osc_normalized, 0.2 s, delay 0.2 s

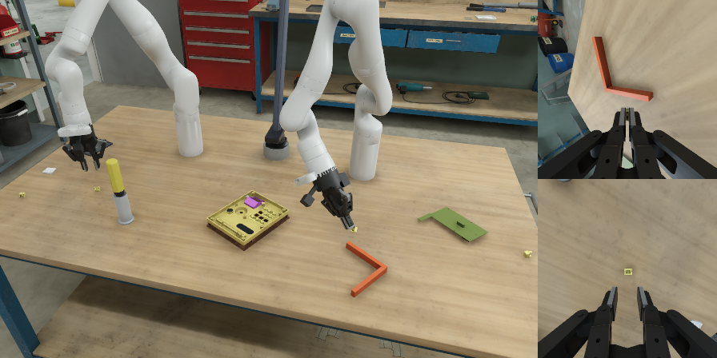R 390 -526 110, -1 0 -100, 45 -89 0, 28. L 452 311 93, 34 54 -77, -55 -55 -63, 4. Camera 1350 345 812, -80 -22 -55, -26 96 -1

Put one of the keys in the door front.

[0.000, 0.000, 0.000, 0.000, 0.000, 0.000, 0.35, -0.056, -0.208, -0.001, -0.099, -0.184, 0.266, 0.99]
